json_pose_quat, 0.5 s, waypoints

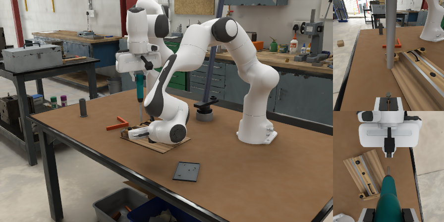R 558 78 364, 0 0 -100, 97 -26 0, 34. L 571 120 137, -25 -93 -28, -97 26 0, 2. Camera 1456 1135 686, -67 -67 -33, -70 71 -1
{"right": {"position": [0.558, 0.078, 0.364], "rotation": [0.002, -0.794, -0.608, 0.001], "gripper": 0.034}, "left": {"position": [0.571, 0.120, 0.137], "rotation": [0.477, 0.487, -0.635, 0.364], "gripper": 0.002}}

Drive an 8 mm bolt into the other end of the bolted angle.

{"right": {"position": [0.559, 0.079, 0.366], "rotation": [0.003, -0.793, -0.609, -0.002], "gripper": 0.000}, "left": {"gripper": 0.000}}
